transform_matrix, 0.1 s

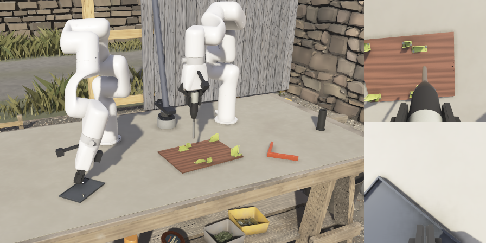R 442 -542 41, -6 -33 -94, -98 19 0, 2. L 428 -59 280, 1 0 -100, -1 -100 0, 34. Camera 1772 -748 765, -84 40 -36, 43 91 1
right matrix: -0.180 -0.982 -0.061 0.442 -0.924 0.190 -0.332 -0.542 0.338 -0.004 -0.941 0.041; gripper: 0.002
left matrix: 1.000 -0.006 0.006 0.428 -0.006 -1.000 0.000 -0.059 0.006 0.000 -1.000 0.280; gripper: 0.034

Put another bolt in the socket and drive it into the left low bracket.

right matrix: -0.175 -0.983 -0.062 0.447 -0.937 0.186 -0.295 -0.531 0.301 0.007 -0.954 0.063; gripper: 0.000
left matrix: 1.000 -0.006 0.006 0.428 -0.006 -1.000 0.000 -0.059 0.006 0.000 -1.000 0.281; gripper: 0.020
